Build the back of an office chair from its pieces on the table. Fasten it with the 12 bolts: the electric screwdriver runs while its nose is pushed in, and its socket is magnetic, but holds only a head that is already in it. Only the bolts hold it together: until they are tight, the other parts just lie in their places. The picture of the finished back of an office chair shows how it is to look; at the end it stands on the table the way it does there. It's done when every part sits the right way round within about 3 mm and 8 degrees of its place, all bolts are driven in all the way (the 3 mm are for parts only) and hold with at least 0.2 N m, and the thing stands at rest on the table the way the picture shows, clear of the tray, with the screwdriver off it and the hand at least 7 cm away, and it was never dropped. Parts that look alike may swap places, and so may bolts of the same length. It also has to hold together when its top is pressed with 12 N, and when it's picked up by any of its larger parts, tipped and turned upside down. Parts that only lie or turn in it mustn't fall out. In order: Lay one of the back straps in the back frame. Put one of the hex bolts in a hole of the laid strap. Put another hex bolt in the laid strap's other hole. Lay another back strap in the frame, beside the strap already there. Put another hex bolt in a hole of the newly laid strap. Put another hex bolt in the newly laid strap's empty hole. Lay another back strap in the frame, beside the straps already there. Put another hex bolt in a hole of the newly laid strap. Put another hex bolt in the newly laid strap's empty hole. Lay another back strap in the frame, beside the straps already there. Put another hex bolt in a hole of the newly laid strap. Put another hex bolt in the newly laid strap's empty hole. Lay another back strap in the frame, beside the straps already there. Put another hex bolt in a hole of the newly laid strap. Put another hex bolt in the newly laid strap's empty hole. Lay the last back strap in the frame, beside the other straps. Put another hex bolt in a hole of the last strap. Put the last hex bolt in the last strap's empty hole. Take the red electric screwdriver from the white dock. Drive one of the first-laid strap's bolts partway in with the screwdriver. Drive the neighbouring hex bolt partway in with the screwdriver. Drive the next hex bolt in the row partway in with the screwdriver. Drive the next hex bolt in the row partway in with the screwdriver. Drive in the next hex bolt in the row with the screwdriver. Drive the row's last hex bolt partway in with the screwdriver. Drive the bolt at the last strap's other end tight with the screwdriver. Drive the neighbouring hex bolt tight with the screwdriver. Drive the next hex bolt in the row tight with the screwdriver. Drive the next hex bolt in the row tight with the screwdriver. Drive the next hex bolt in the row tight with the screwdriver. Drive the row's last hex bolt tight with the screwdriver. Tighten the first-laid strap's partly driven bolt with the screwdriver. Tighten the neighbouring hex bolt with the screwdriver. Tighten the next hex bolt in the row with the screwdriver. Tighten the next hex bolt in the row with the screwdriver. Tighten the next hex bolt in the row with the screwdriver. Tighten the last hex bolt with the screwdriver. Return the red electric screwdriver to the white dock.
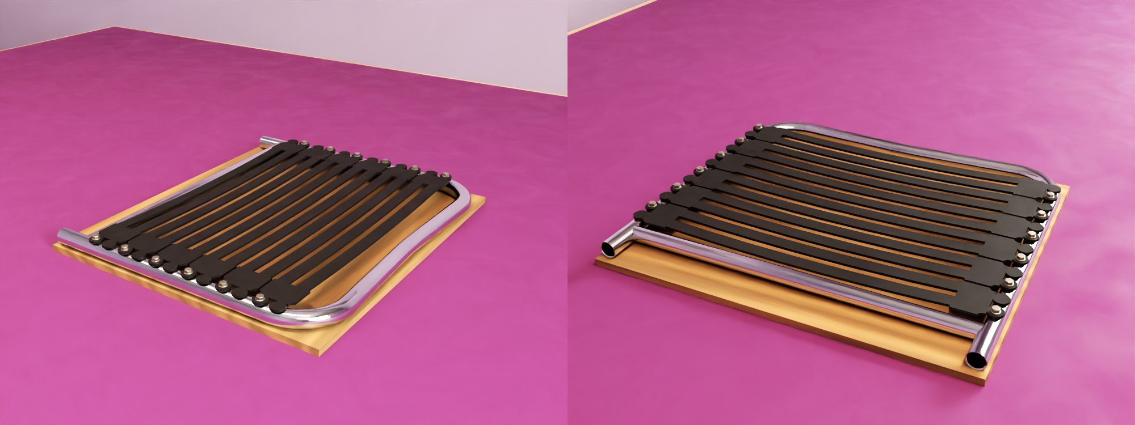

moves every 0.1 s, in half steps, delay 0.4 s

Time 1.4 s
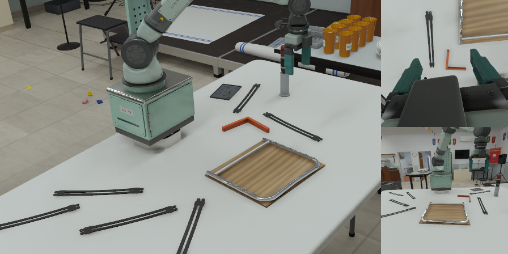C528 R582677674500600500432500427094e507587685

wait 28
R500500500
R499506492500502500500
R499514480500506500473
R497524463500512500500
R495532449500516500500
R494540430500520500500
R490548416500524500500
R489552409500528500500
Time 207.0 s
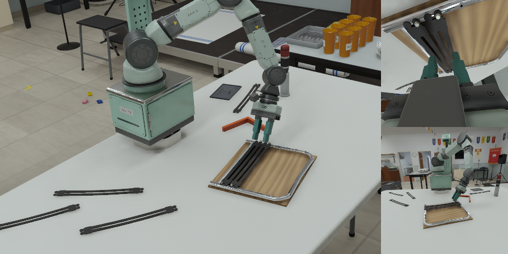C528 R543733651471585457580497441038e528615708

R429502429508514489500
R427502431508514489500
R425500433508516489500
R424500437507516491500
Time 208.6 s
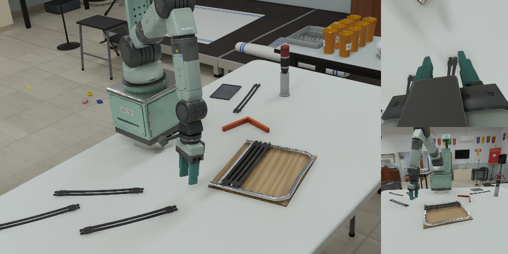C528 R479731595488599490546496411050e482598634

R428494464507512491500
R449494473505508493500
R464496481503506496500
R481498489502504498500
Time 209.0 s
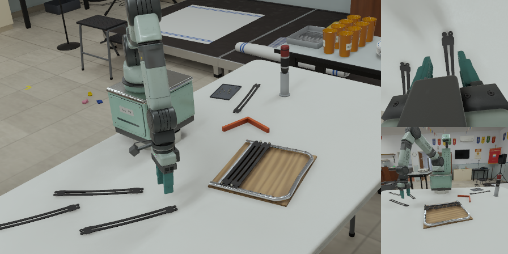C528 R458729584496600497534498406050e453599624

hold
hold
hold
hold
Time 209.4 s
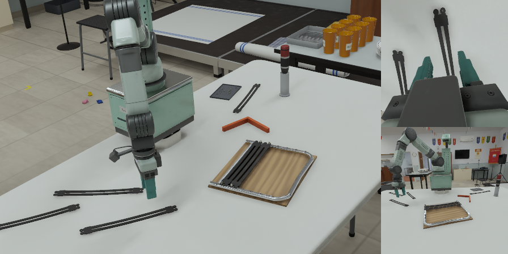C528 R450729580500600500529500404050e444601622

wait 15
R500500500500500500492
R494504499
R486508496
R475516492
R465524489
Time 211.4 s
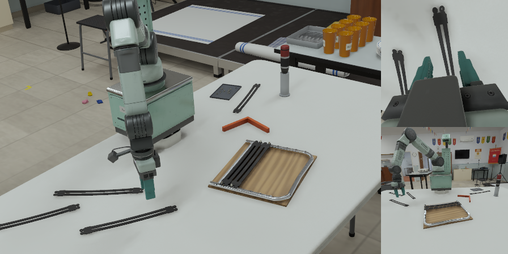C528 R450728580500600500529500404050e444601622

R456532486
R448538482
R452540485
R459538488
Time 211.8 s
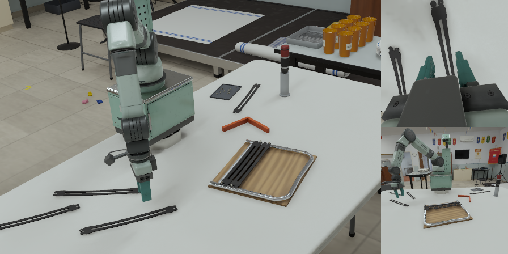C528 R446731578500600500529500404042e442602621

R473534492
R484534496
R494530499
R498526500
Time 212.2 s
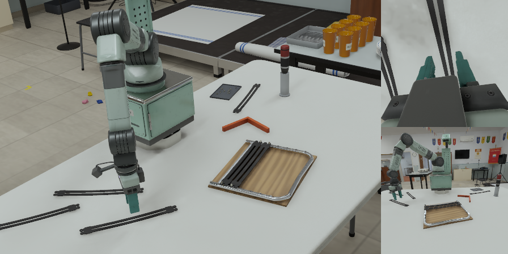C528 R436740575500600500529500404042e434611616

R500520500
R500514500
hold
hold
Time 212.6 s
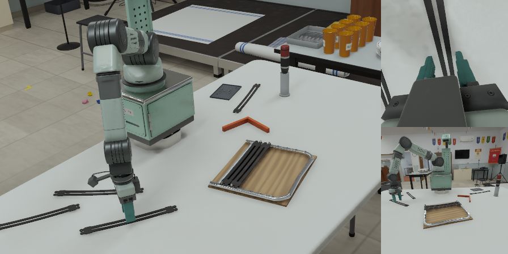C528 R434746575500600500529500404042e432616614

hold
hold
hold
hold
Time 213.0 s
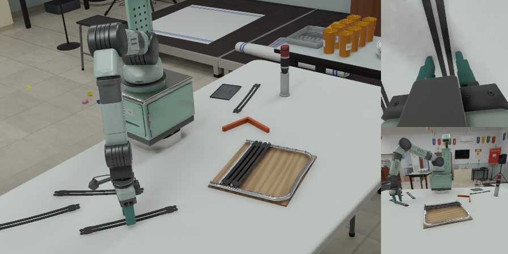C528 R434748575500600500529500404042e432618613

R500502500
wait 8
R500504500
R500510500
R500510500
hold
hold
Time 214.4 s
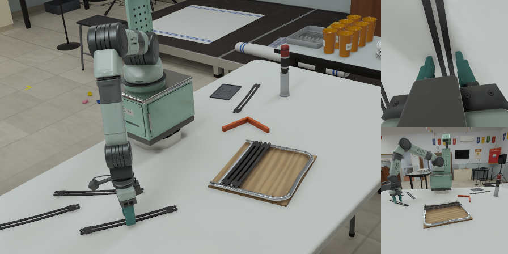C528 R434748574500600500529500404042e432618613

hold
hold
R500502498500502500479
hold
R498502500500500500500
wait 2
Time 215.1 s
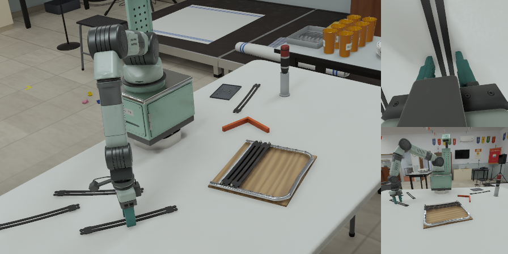C528 R434750574500600500529500404042e432619613

hold
R500502500500500500492
hold
hold
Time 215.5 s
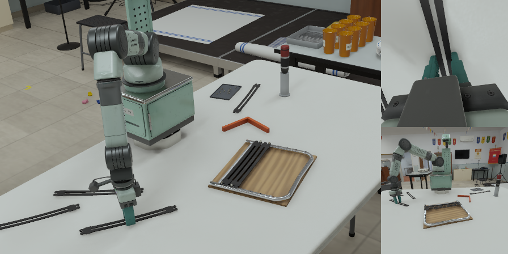C528 R434750574500600500529500404026e432619613

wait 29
R500498500
R500492500
R504478501500504500500
R512464502500508500500
R526454504500516500500
R539446508500526500500
R554448516502536500500
R568454518502544500500
